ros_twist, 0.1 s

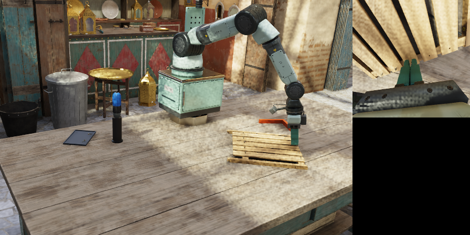R 525 162 49, 13 9 -99, -58 81 0, 6. Camera 1391 -1048 645, -77 54 -35, 56 83 4

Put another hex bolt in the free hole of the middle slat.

twist: {linear: {x: -0.003, y: -0.001, z: -0.015}, angular: {x: 0.00, y: 0.00, z: 0.00}}
gripper: {position: 0.000}
